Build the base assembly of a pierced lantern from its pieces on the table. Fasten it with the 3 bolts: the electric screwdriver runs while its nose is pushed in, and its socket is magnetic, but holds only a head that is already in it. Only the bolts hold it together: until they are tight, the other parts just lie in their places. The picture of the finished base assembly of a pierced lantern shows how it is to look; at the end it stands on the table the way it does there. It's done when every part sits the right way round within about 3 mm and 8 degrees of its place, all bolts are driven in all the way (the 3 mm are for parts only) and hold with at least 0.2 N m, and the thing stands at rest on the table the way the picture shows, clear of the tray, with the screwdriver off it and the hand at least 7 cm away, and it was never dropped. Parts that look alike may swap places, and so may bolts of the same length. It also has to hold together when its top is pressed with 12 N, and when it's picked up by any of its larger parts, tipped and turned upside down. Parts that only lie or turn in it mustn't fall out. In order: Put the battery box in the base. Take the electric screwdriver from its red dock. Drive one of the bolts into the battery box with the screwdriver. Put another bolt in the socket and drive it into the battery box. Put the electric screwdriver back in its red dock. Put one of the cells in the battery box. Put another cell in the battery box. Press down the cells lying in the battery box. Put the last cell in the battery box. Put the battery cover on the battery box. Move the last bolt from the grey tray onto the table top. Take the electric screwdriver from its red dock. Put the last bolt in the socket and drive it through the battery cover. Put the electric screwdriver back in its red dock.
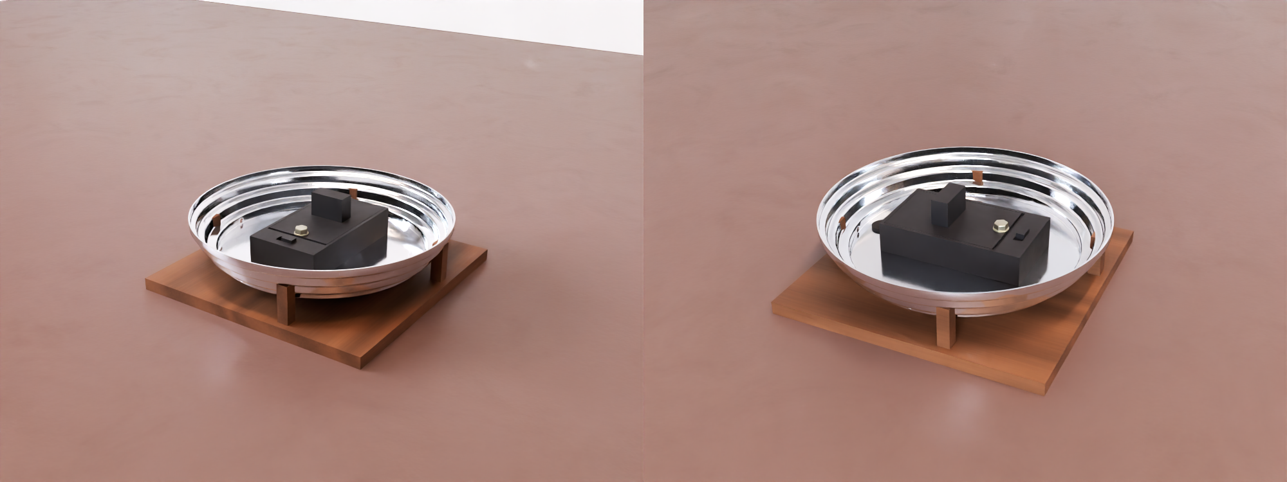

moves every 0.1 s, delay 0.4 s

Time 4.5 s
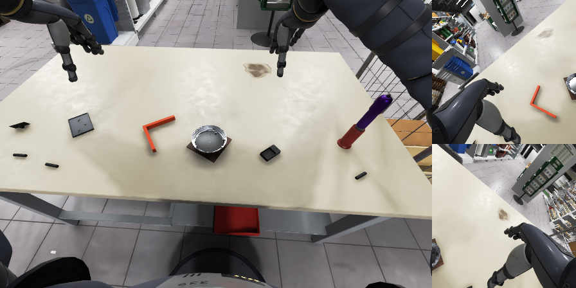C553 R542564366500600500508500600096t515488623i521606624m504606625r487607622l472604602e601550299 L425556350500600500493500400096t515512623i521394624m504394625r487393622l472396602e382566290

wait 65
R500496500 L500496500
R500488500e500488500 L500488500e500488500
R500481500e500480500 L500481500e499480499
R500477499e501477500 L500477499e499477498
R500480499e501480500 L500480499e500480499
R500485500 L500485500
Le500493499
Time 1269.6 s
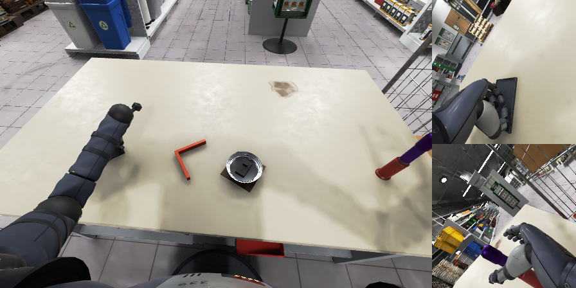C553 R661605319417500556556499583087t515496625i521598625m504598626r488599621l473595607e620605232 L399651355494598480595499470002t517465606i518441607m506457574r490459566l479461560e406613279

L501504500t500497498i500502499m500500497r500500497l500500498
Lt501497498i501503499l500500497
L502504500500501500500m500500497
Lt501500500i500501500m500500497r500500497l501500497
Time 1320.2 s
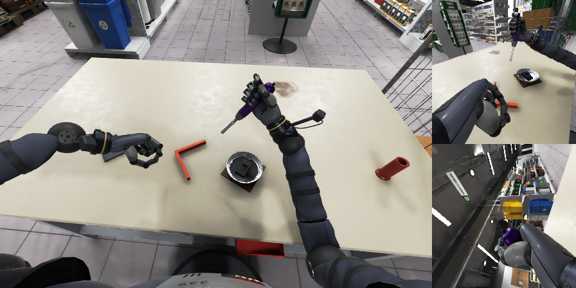C553 R523572353430429498492505600000t534560605i520536572m506535571r491532564l478531561e567630254 L461619321556578472445509417000t518459606i519446607m507456565r490458557l478459552e366571258

L543510524492481480500t500497498
L542511525492481479500e547578490
Rl500509489 L538511526493482480500
L533512525493483483500
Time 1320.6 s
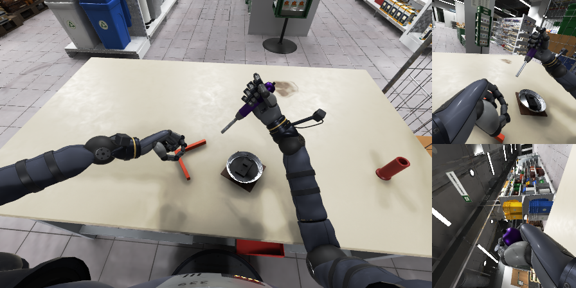C553 R523571353430429498492505600000t534560605i520536572m506535571r491532564l478531561e567630254 L481620330581557483474509404000t518459606i519447607m507456565r490458557l478459552e374585266

L525509518495487488500
L517507510497492493500
L509504505499496497500
hold
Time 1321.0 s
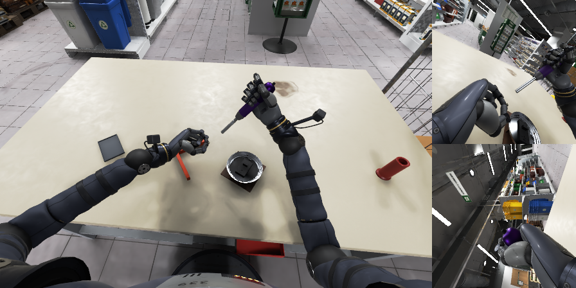C553 R523571353430429498492505600000t534560605i520536572m506535571r491532564l478531561e567630254 L499623341596529501500502400000t518459606i519447607m507456565r490458557l478459552e396615261

hold
Rr499509489
hold
hold
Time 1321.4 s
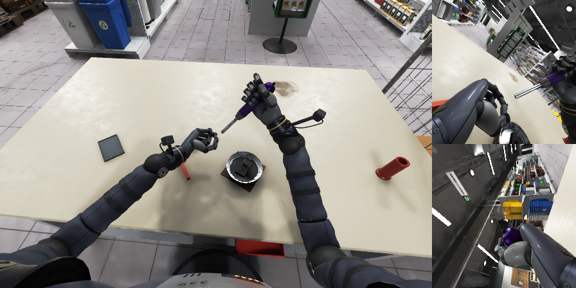C553 R523571353430429498492505600000t534560605i520536572m506535571r491532564l478531561e567630254 L504624344597523507508499400000t518459606i519447607m507456565r490458557l478459552e406622257

hold
hold
hold
hold
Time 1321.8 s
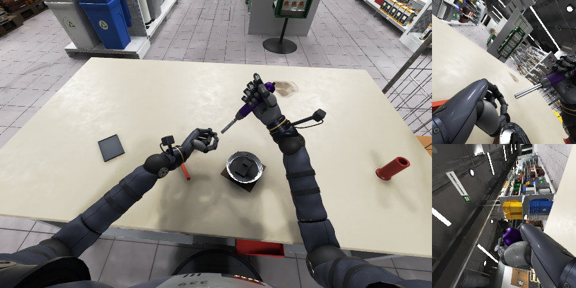C553 R523571353430429498492505600000t534560605i520536572m506535571r491532564l478531561e567630254 L504625344597523507508499400000t518459606i519447607m507456565r490458557l478459552e406622257

Rm500508480 Lt500497499i501503498
hold
hold
hold
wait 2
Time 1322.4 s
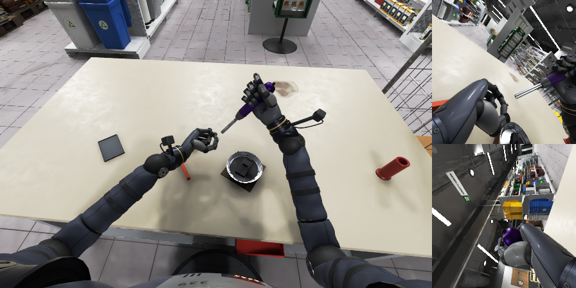C553 R523571353430429498492505600000t534560605i520536572m505535571r491532564l478531561e567630254 L504625344597523507508499400000t518459606i519447607m507456565r490458557l478459552e406622257

hold
Rr500509489l500509490
hold
hold
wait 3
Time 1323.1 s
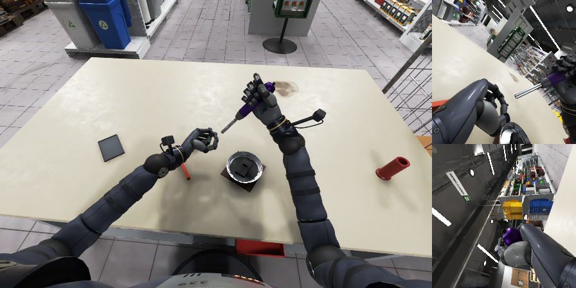C553 R523571353430429498492505600000t534560605i520536572m505535571r491532564l478531561e567630254 L504625344597523507508499400000t518459606i520447607m507456565r490458557l478459552e406622257

Rm501508480
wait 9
Rl500509489
hold
hold
hold
Ri502508479
Rr499509488
hold
hold
Ri501508479
hold
hold
hold
hold
L500499500498502501500
L500498501496504503500
L501495503492508507500
L502494503487512511500
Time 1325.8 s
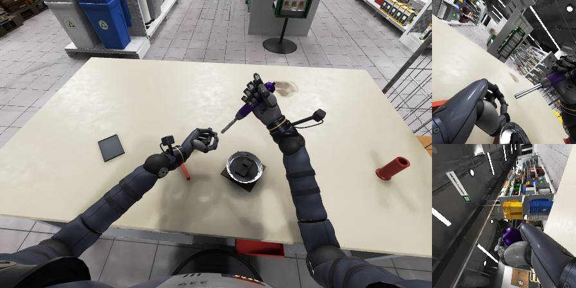C553 R523571353430429498492505600000t534560605i520536572m506535571r491532564l478531561e567630254 L504625344597523507508499400000t518459606i520447607m507456565r490458557l478459552e406622257

Rm500508480 L501493504485514513500
L501492503484515513500
L502491503487513511500
L502492502491509508500
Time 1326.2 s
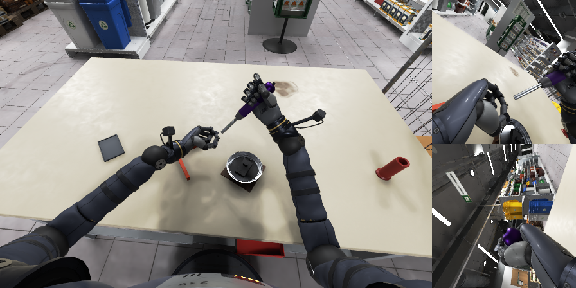C553 R523571353430429498492505600000t534560605i520536572m506535571r491532564l478531561e567630254 L504623345594532493497487401000t518459606i520447607m507456565r490458557l478459552e401615268

L502495501495505504500
L501497501498502502500
hold
L500500499500500500500
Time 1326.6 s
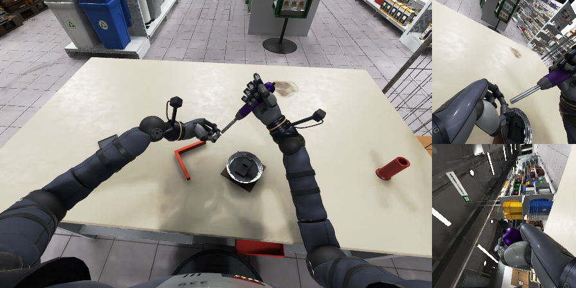C553 R523571353430429498492505600000t534560605i520536572m505535571r491532564l478531561e567630254 L505621345585543469483467407000t518459606i520447607m507456565r490458557l478459552e401606283

hold
Rr500509489
hold
hold
